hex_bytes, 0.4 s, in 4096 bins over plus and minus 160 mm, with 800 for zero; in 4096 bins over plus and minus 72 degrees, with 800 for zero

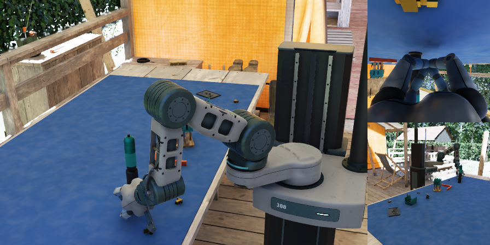R -198 776 1182, -40 59 70, -82 -57 0, 0, tips 0 -8 153, 10 0 153, 0 8 152, -10 0 152. Base. Camera 823, -1 40 92, 100 3 0

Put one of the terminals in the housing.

83A75C4BF980A5D5CCFFF800800800800800800800800800800800800800800800
